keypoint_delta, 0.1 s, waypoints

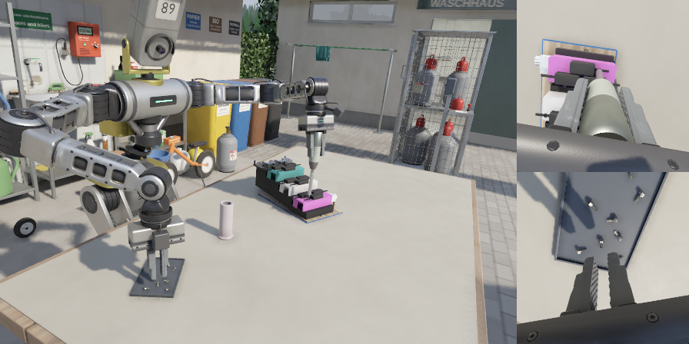R -193 480 675, 2 100 -4, 87 0 49, 13. L 207 296 1102, 9 99 -14, -86 0 -51, 34. Base. Camera 526, 2 32 95, 100 -7 0

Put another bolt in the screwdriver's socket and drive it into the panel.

R499513500502501499502501498 L498504501509500504492501494 B500500500
